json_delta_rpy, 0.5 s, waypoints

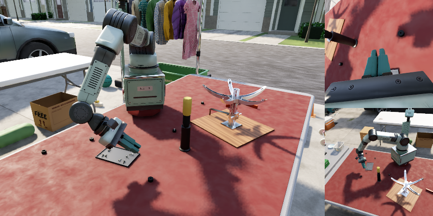R -90 -533 89, 76 -10 -64, -48 -75 -45, 6. Camera -134 -1239 548, 18 90 -40, 98 -19 1

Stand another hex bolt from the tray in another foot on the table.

{"arm": {"position": {"x": 34.7, "y": -35.1, "z": -10.3}, "rotation": {"roll": -29.3, "pitch": -12.1, "yaw": 13.8}, "grip": 0.00}}
